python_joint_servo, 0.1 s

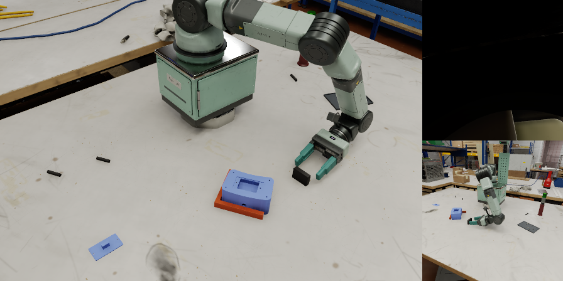R joints -16 85 25 83 -77 98 -6, 421 34 29, 5 -95 -32, 100 5 0, 64. Camera 875 -688 816, -59 48 -65, 63 78 0
arm.servo_j([-0.287, 1.479, 0.432, 1.445, -1.343, 1.719, -0.108])
arm.gripper.move(0.064)

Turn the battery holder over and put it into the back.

arm.servo_j([-0.273, 1.478, 0.420, 1.457, -1.353, 1.704, -0.105])
